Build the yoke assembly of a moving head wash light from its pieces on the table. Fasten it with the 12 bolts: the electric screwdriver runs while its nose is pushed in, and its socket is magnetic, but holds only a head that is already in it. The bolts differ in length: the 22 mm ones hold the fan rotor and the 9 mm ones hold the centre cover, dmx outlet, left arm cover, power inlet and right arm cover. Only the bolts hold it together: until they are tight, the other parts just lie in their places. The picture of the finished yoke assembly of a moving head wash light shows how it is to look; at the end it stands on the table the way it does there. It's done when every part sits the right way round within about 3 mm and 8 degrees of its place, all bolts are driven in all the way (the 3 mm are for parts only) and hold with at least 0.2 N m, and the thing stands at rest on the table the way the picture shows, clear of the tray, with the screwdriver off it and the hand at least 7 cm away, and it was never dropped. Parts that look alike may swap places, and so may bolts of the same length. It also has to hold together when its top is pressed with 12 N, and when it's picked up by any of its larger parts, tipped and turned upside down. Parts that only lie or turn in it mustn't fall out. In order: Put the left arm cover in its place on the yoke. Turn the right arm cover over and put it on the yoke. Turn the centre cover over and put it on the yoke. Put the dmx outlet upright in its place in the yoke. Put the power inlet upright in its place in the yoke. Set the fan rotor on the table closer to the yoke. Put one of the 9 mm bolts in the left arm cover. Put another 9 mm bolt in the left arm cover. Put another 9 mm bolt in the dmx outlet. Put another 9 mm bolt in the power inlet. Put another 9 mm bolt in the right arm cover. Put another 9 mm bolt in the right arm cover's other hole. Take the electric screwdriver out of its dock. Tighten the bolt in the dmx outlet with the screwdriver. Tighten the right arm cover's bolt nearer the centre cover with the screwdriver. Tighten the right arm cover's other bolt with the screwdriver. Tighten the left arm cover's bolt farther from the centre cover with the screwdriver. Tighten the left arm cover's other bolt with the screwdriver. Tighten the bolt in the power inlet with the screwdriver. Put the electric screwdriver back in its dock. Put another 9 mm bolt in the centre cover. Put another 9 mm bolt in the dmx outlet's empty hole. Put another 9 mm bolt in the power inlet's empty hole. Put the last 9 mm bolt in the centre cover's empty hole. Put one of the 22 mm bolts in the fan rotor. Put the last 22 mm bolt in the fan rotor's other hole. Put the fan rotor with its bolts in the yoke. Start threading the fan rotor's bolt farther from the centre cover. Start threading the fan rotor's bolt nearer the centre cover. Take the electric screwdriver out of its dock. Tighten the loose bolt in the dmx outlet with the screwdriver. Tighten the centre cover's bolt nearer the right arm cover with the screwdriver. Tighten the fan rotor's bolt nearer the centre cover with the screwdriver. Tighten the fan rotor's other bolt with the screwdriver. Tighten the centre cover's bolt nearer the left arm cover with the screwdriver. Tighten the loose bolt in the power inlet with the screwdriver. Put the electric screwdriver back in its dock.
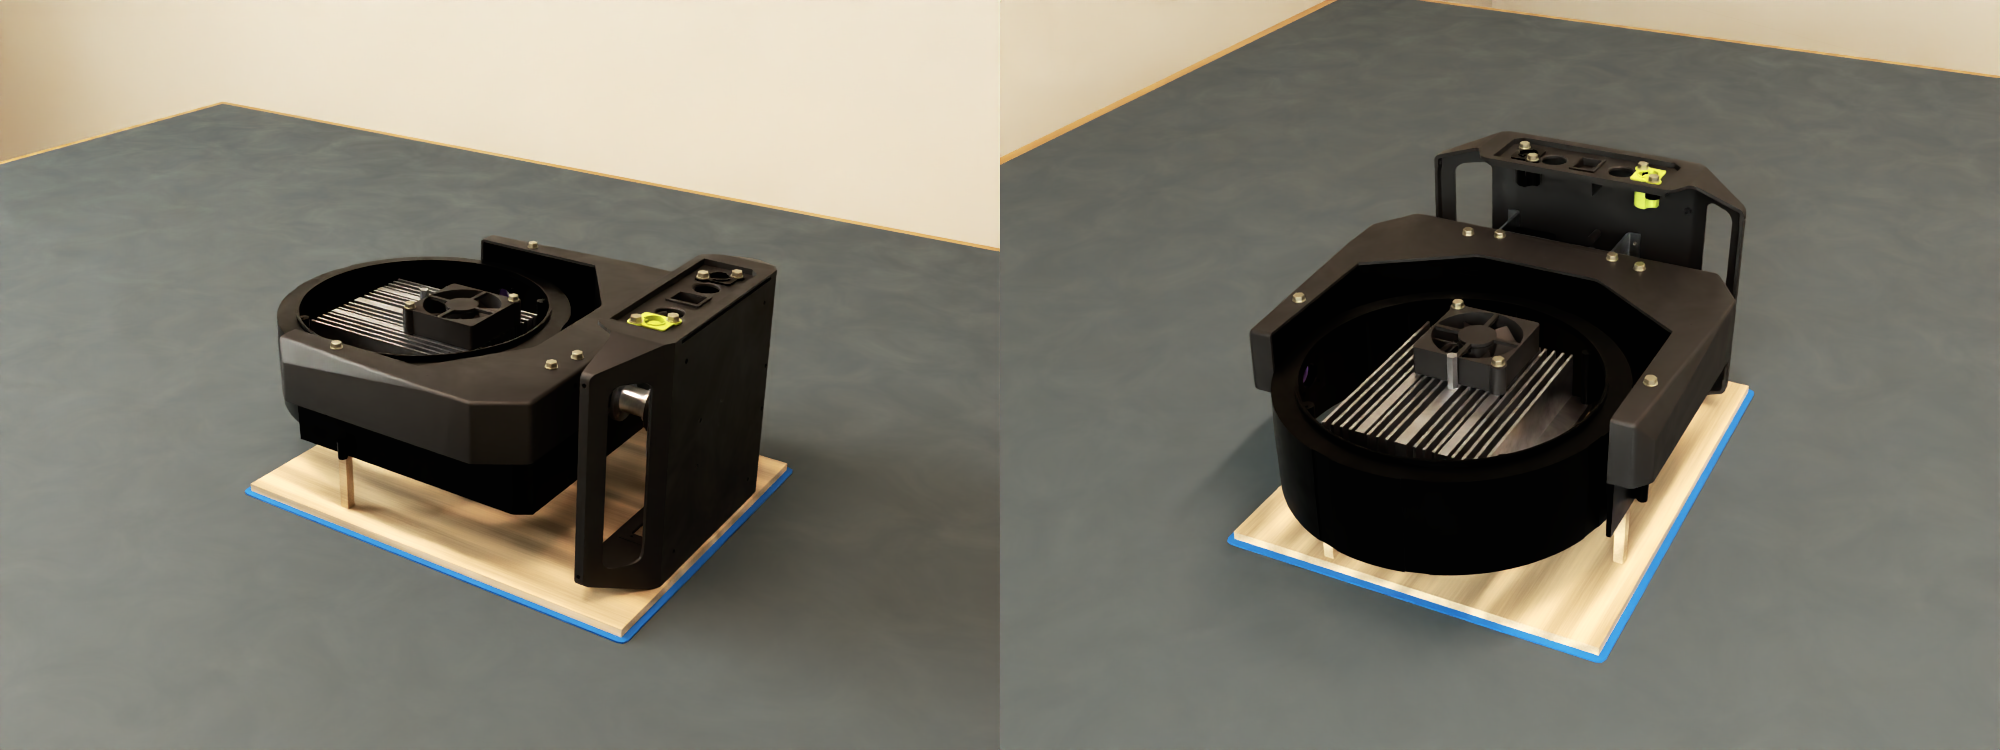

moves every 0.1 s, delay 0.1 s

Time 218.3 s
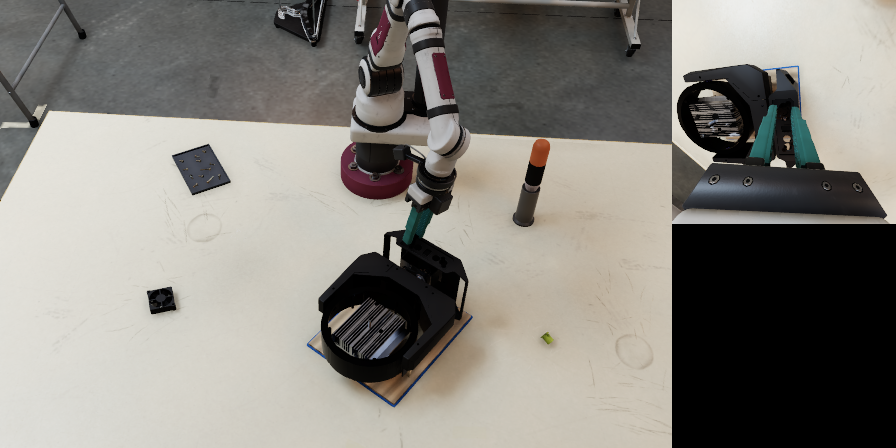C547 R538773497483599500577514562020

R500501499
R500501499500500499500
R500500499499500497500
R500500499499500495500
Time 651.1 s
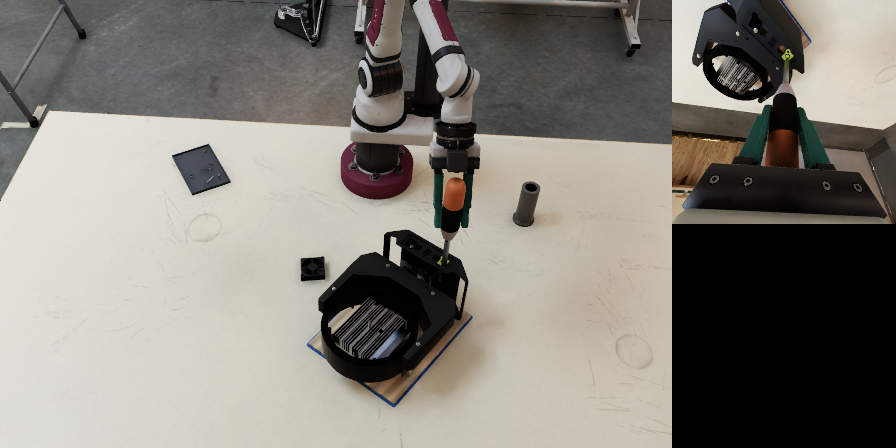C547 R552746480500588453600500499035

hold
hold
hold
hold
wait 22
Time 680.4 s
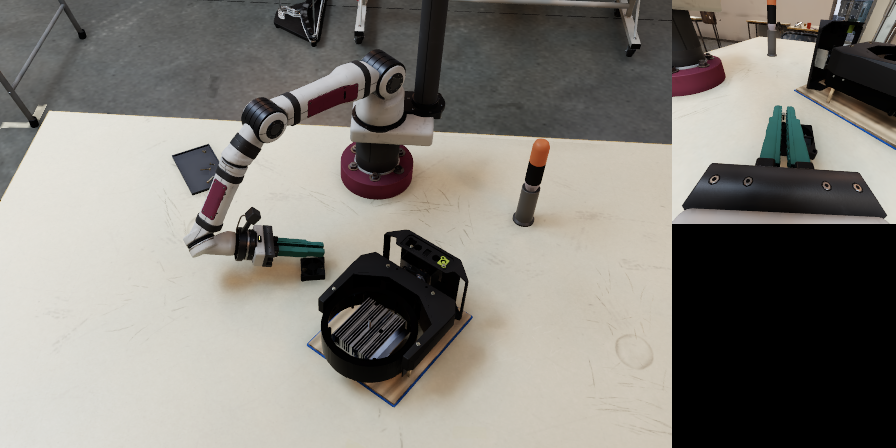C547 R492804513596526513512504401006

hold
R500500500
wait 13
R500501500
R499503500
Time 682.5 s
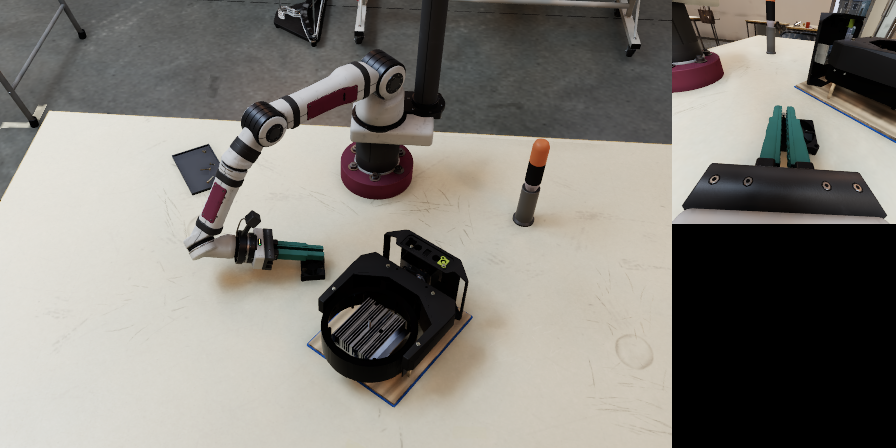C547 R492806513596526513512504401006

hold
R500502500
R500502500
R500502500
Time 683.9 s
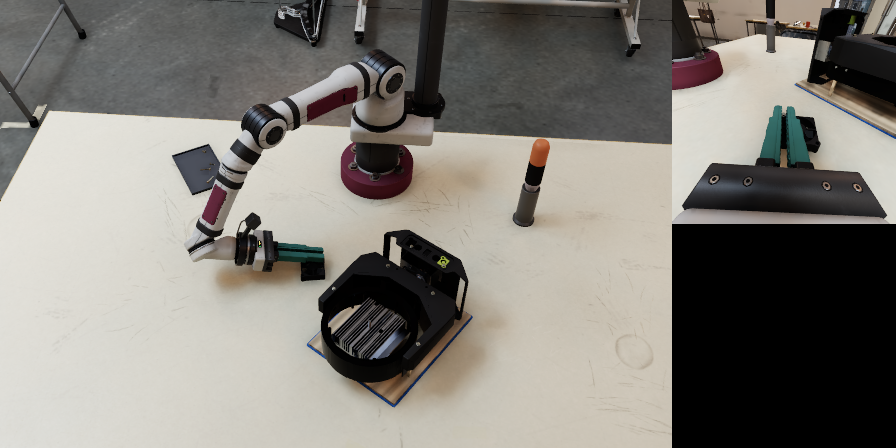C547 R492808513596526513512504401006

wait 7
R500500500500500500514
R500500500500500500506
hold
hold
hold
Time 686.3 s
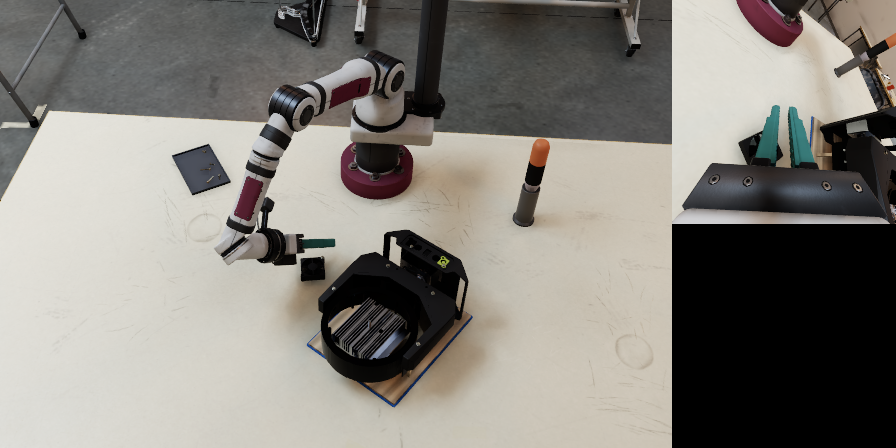C547 R496802518568554550573442463012

R498498502476468495500
R498499502476467494500
R498500501477467494500
R497500500477467494500
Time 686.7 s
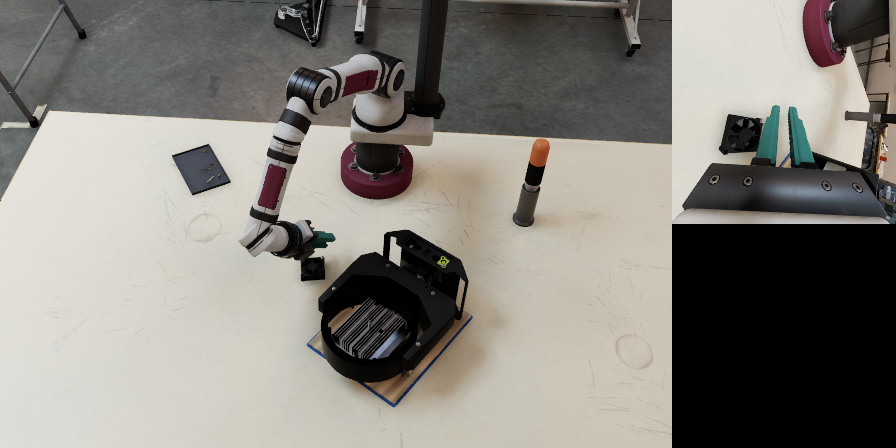C547 R496801520547569555571433522012

R497500500478467494500
R498500499478466494500
R499501498478466494500
R499501497478466495500
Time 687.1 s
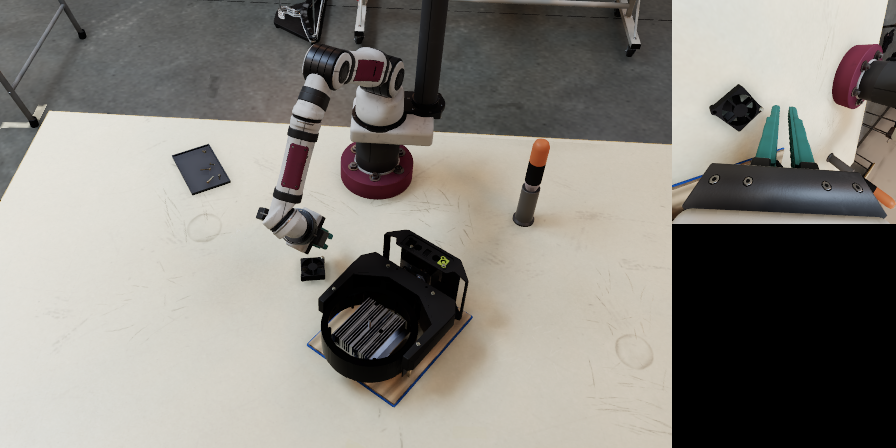C547 R495801520528583549541444572012

R499501496479466496500
R500501496479466497500
R501501496479467498500
R501501496479467499500
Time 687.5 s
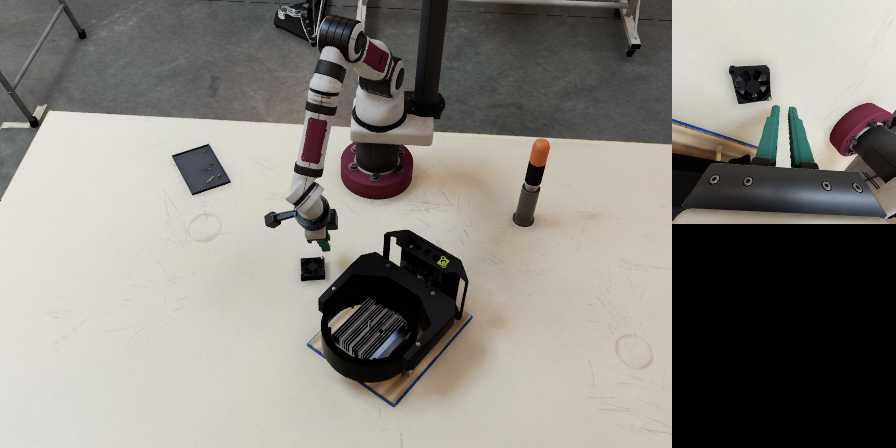C547 R495802520515593534500466594012

R500500496480467501500
R499500495481469502500
R499501496485476503500
R498502498490484503500
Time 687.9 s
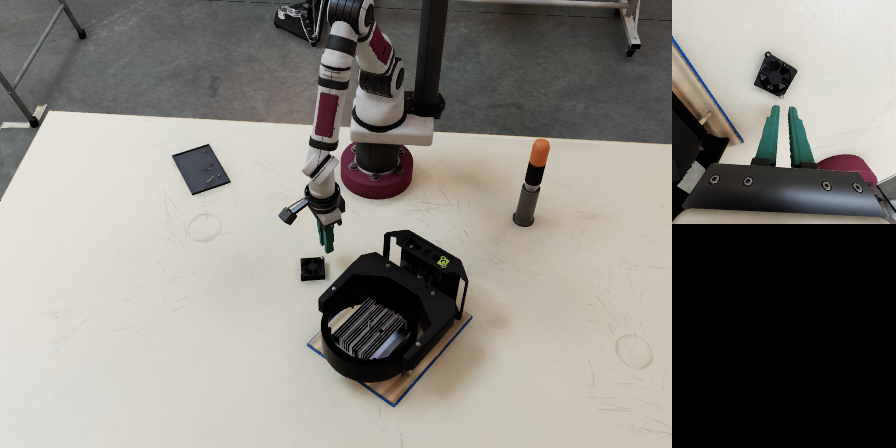C547 R494803518504600509454494589012

R499501499495491502500
R499501499
hold
R500500500500500500500
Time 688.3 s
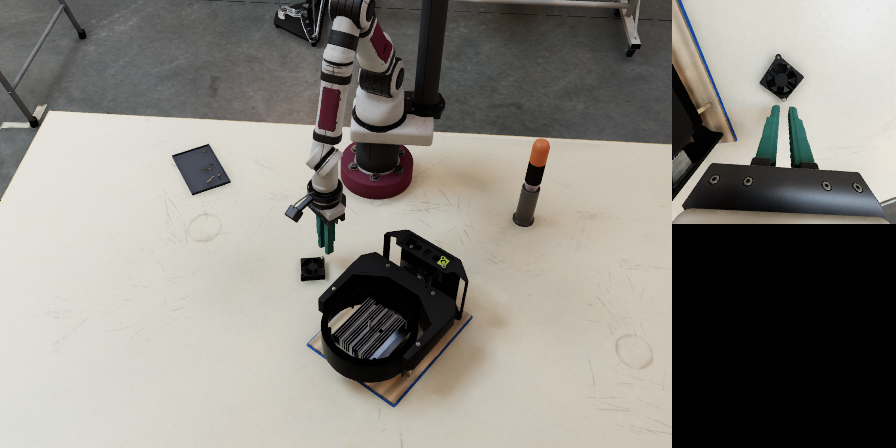C547 R494804517500600500441500581012

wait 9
R499501499
R497505497
R495509496
R496510497
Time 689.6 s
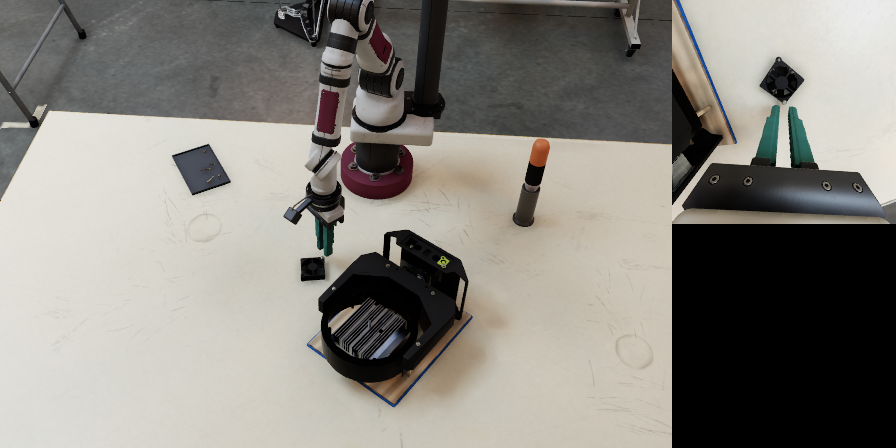C547 R493805517501600500441500581012

R497509498
R499506499
R500504500
R500502500
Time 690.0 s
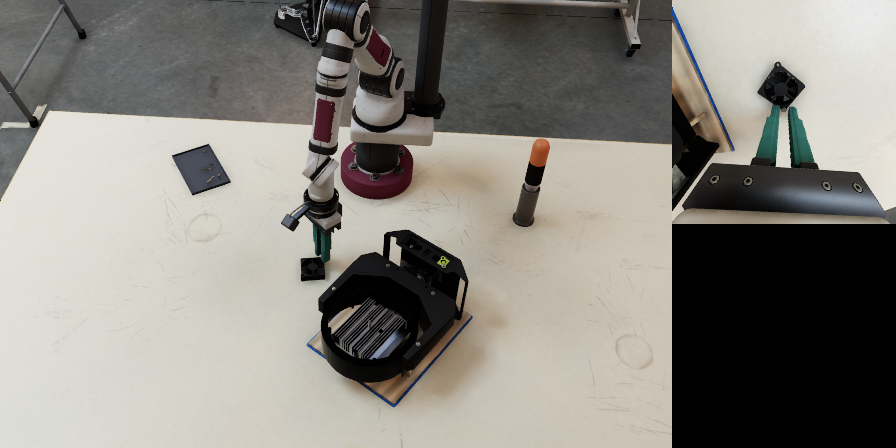C547 R492808516501600500441500581012

hold
R500500500500500500488
hold
hold
hold
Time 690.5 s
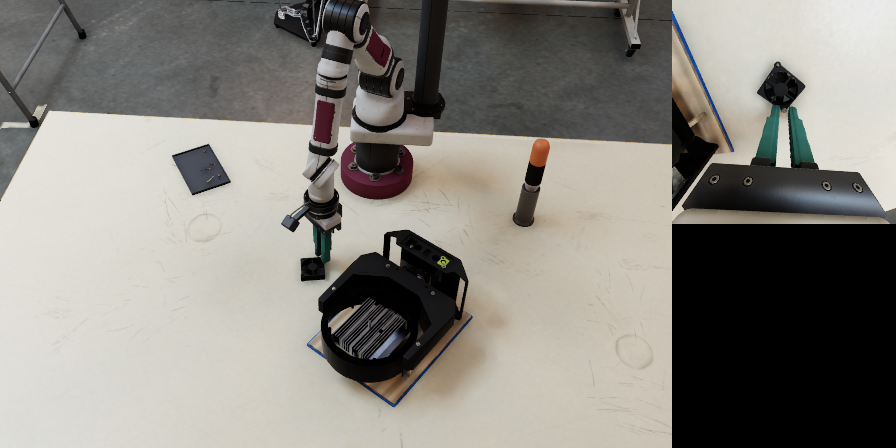C547 R492809516501600500441500581008

hold
hold
hold
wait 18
R500498500
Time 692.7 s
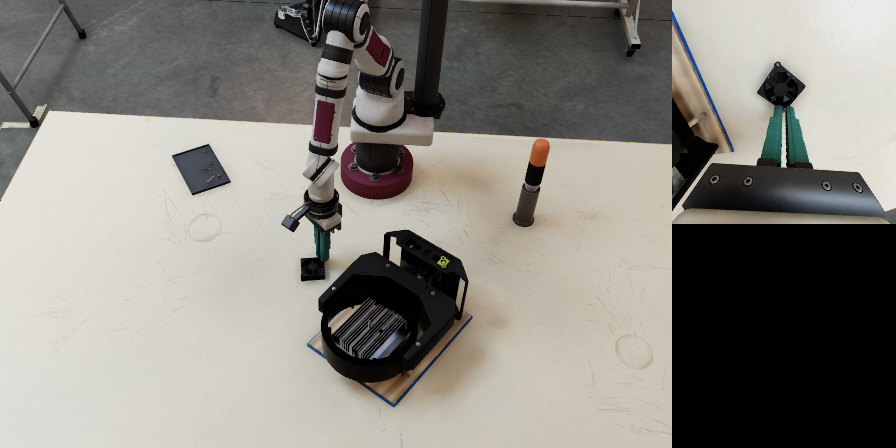C547 R492809516501600500441500581004

R500493500
R500488500
R500483499
R503477496500498500500
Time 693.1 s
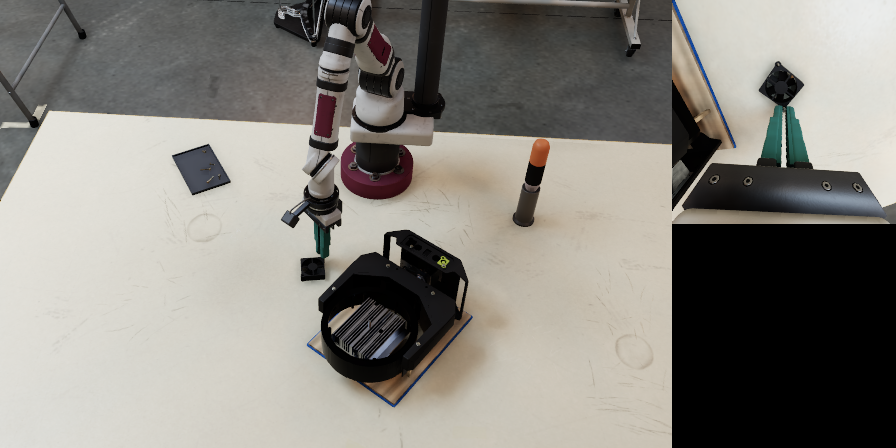C547 R492805516500600500441501581004

R510469489500494501500
R518464483500490501500
R524463480500488501500
R528464477500488501500
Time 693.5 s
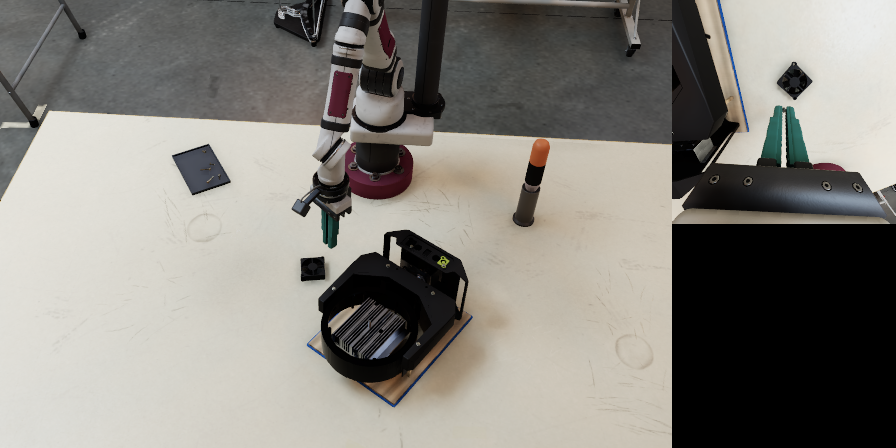C547 R497791511498600499433499574004

R532467474500488501500
R535473471501488500500
R538481468501489499500
R540488466501490498500
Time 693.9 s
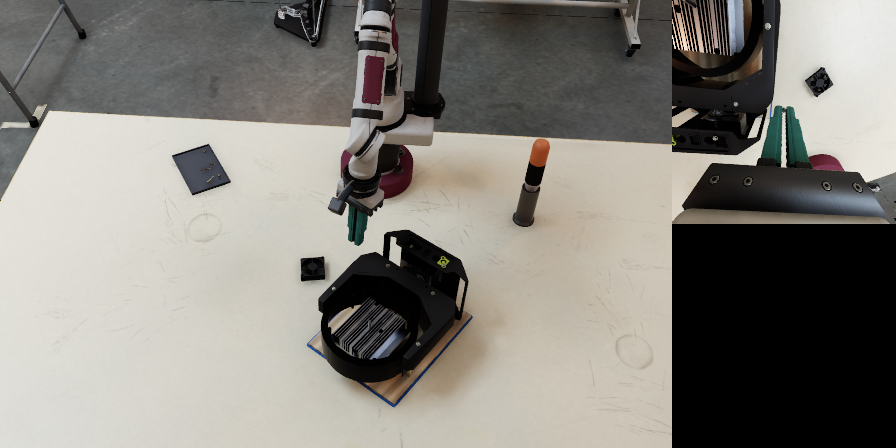C547 R511778499496600500421497562004

R541495465500490498500
R542500465500489497500
R544503467500488497500
R542505471499488497500
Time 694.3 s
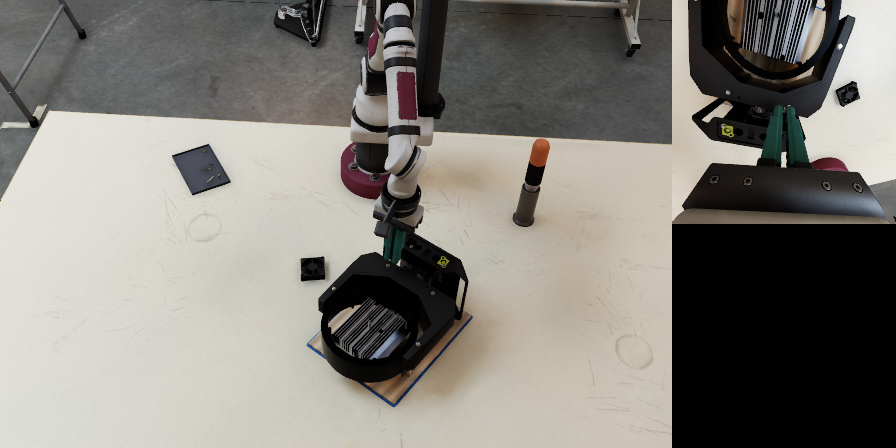C547 R526776487497600501414497551004

R537506478499489497500
R527508485499491497500
R514511493
R505510498
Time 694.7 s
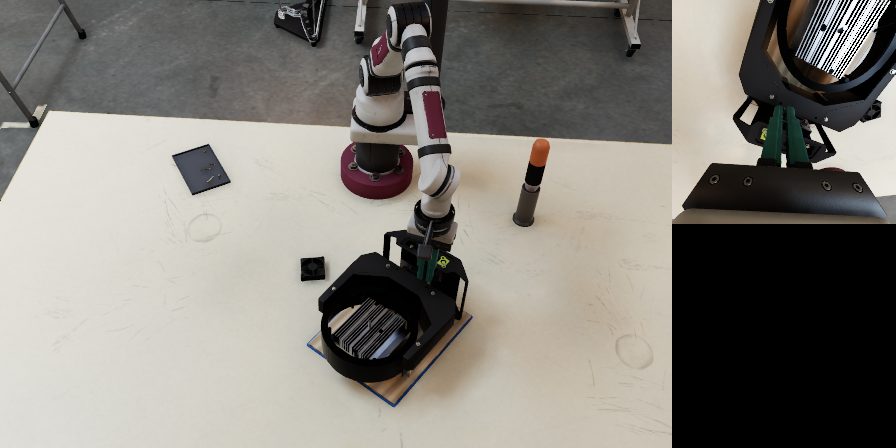C547 R541779477500600501407500536004

R501506499
hold
hold
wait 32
R500502500
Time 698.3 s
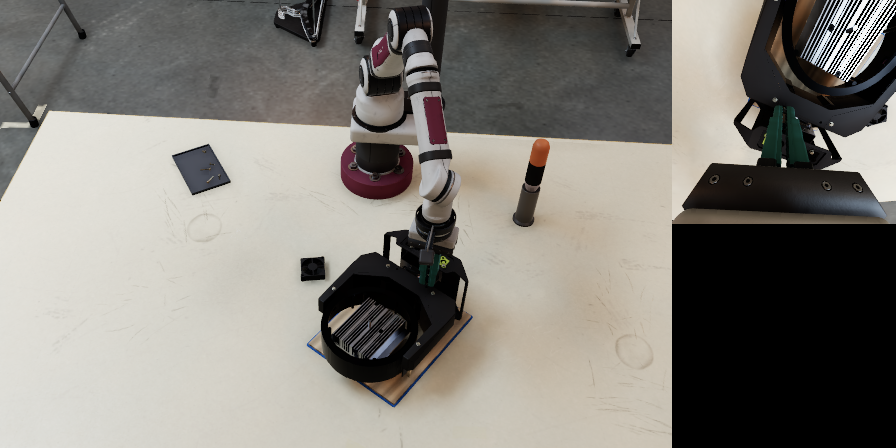C547 R542781476501600501407500536004

R500503500
R500503500
R500502500
R499502500
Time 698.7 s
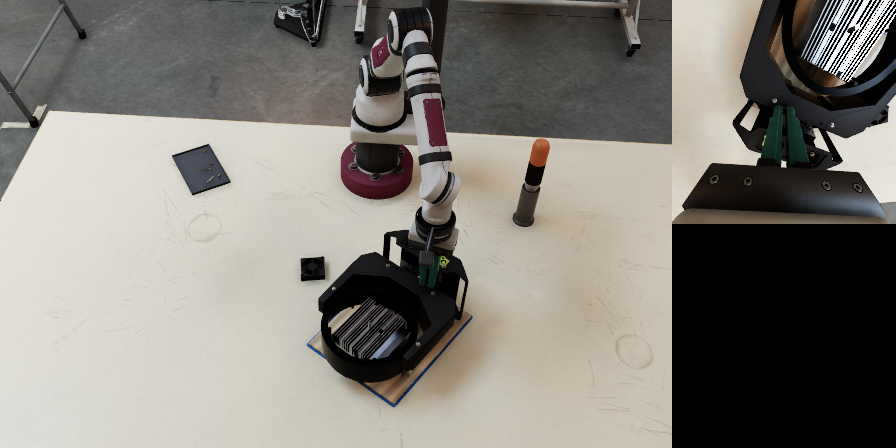C547 R542782476501600501407500536004

hold
R500501500
R501501500
R500501500
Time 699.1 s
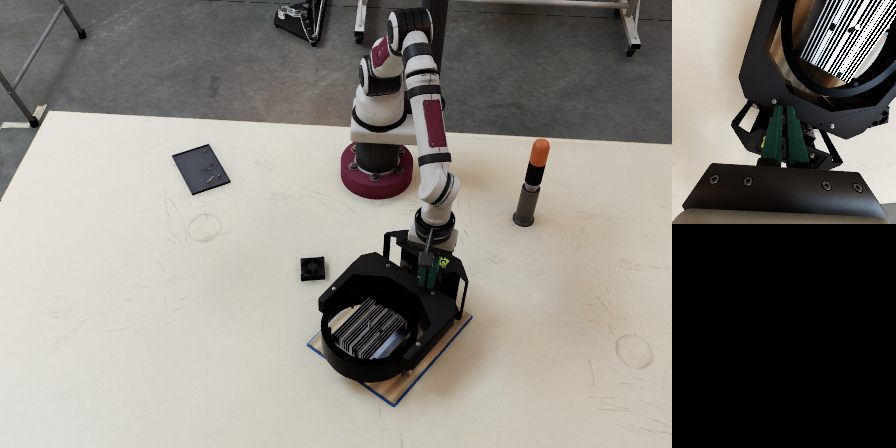C547 R541783476501600501407500536004

R500501500
hold
hold
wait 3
R500500500500497500500
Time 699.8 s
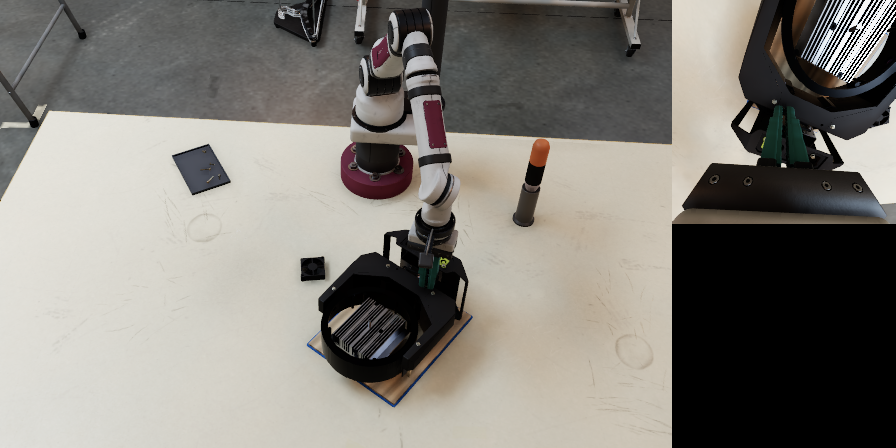C547 R542783476501600501407500536004

R500501500500492500500
R500501500500492500500
R500501500
R500501500500499500500
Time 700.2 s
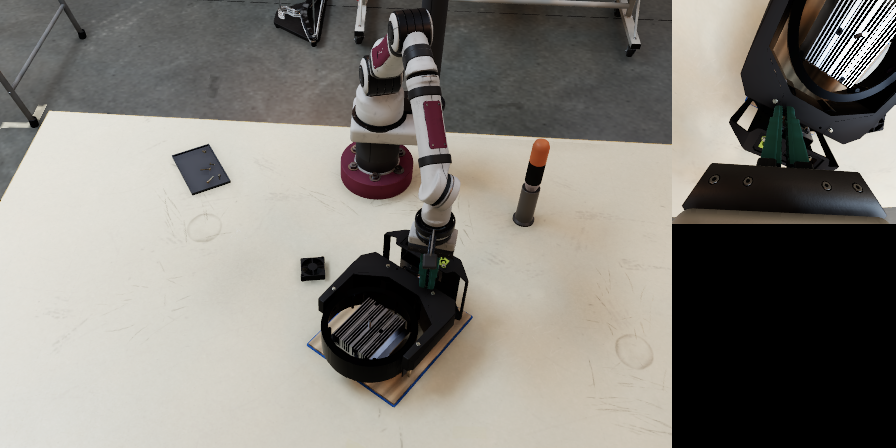C547 R542783476501600501404501528004

R500501499
hold
R501501500
R500501500499500500500
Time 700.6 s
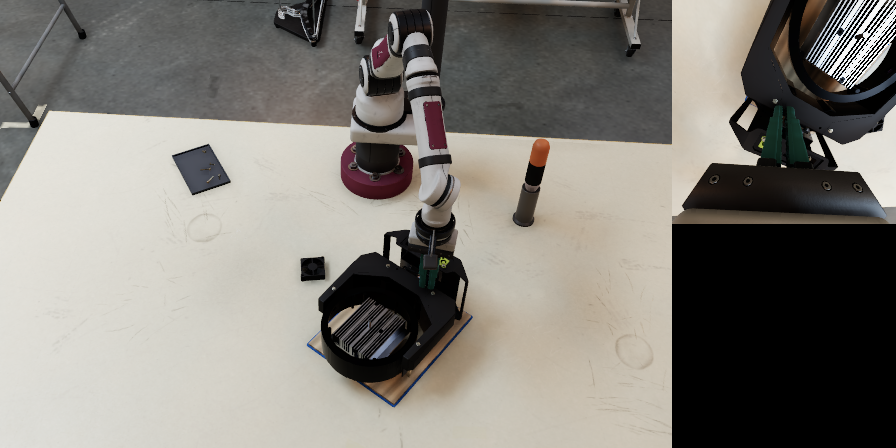C547 R542784476501600501404500527004

R500502501
R499501501
R499501500
R499502500
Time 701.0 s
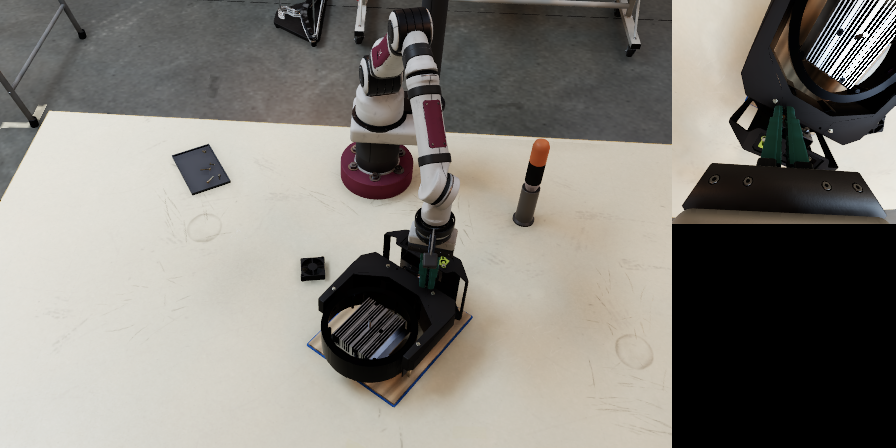C547 R542784476501600500404501527004

hold
R499503500500502500500
R499503499500505500500
R499503499500518501500
